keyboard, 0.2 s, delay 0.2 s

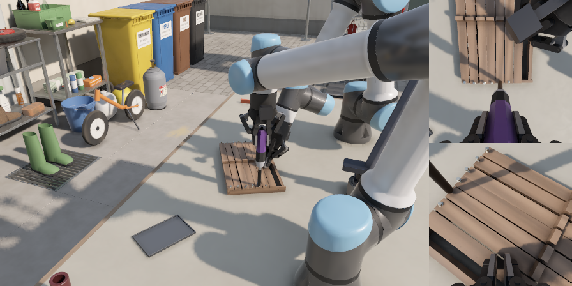R 169 641 1080, -35 90 -26, -61 0 79, 9. L 132 493 958, 1 100 0, 100 -1 7, 27. Camera 1454, -1 47 88, 100 2 0

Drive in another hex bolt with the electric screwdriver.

L> f1 x10
